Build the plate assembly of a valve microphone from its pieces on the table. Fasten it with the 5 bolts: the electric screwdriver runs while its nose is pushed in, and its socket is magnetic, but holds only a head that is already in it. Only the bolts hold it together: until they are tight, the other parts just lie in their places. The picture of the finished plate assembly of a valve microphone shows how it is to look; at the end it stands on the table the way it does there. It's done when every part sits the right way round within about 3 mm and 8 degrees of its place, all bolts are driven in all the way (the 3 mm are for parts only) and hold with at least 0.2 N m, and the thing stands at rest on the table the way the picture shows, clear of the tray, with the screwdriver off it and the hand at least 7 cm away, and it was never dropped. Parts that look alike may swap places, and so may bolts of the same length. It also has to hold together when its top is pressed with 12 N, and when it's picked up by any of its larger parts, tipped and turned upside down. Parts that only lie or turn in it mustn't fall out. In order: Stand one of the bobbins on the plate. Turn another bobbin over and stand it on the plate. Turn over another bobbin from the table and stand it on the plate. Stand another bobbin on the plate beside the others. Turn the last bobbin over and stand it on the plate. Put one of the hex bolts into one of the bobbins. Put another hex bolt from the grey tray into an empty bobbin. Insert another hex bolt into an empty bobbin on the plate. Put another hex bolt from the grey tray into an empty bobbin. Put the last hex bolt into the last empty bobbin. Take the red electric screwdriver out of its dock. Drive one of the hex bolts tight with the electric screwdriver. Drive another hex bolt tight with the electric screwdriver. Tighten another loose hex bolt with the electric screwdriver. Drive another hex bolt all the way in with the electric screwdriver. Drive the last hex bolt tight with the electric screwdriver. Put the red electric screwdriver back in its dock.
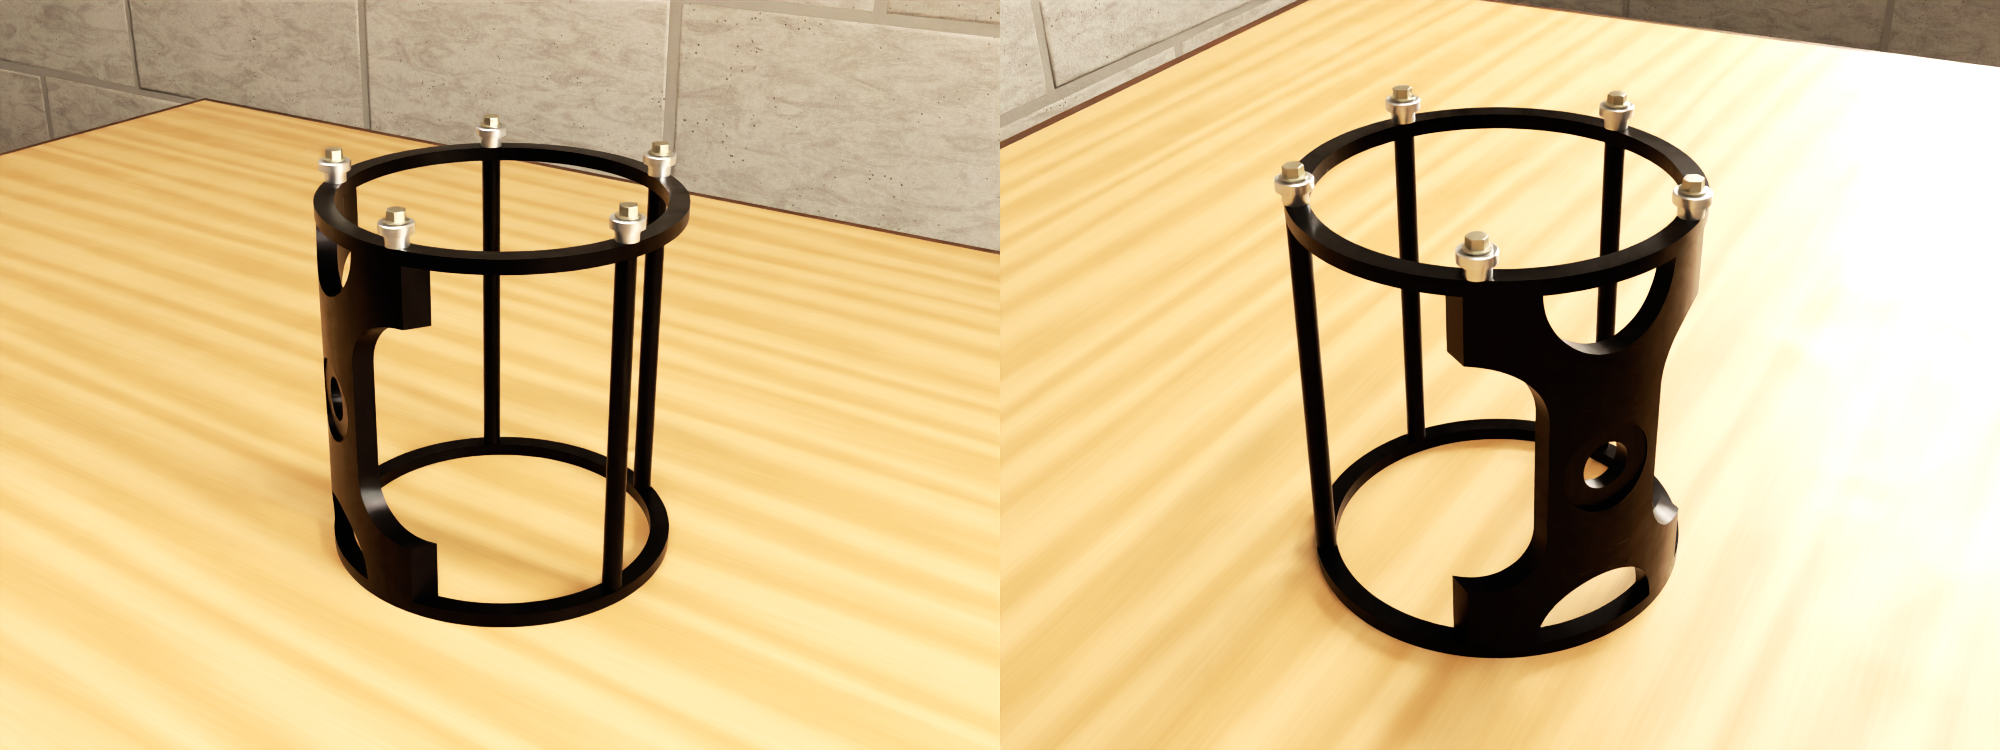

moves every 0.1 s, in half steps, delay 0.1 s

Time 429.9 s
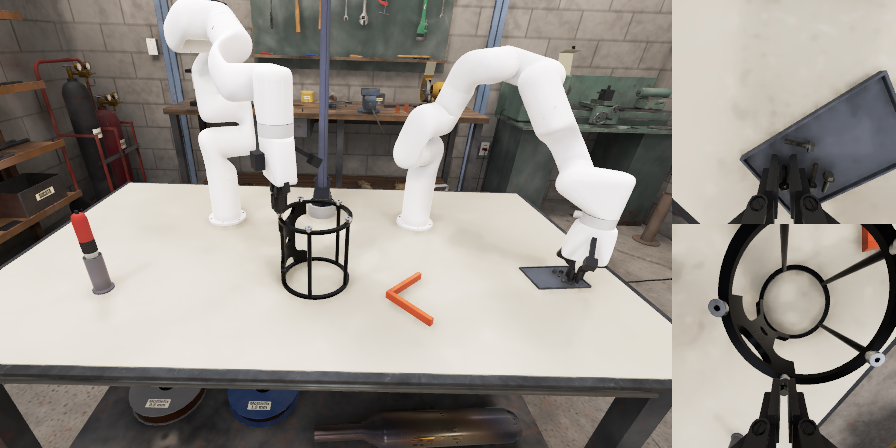C528 R470586431499600500550500413007e412500517 L667637438500600500412500548010e601512489

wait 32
L500502500
hold
L500504500
hold
L500504500500500500495
L500504500500500500495
L500504500500500500495
hold
L500504500500500500494
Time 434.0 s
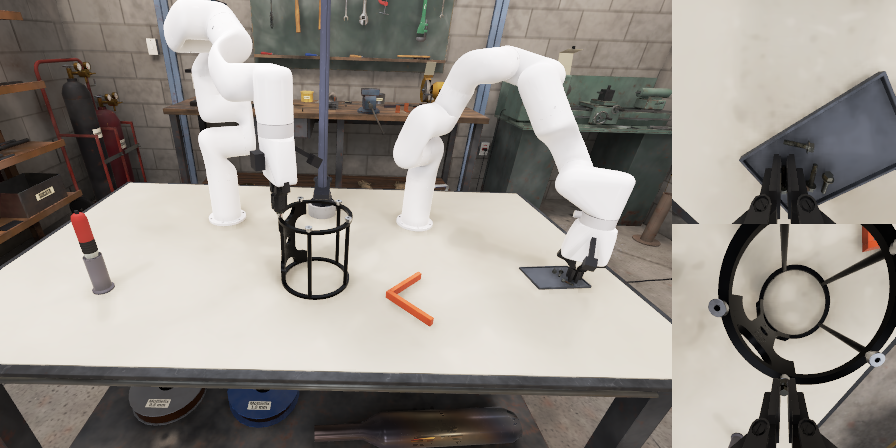C528 R470586431499600500550500413007e412500517 L666637438500600500412500548005e601512489

hold
hold
hold
hold
hold
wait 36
